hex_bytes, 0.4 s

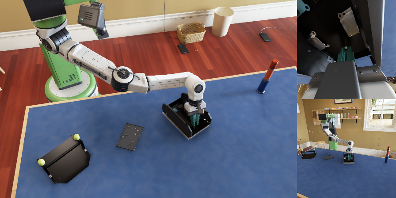R 241 1022 731, 9 96 -27, 95 0 32, 8. Base. Camera 1819, 0 75 66, 100 0 0

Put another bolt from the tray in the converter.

7E57F37C7800800800E72800800800
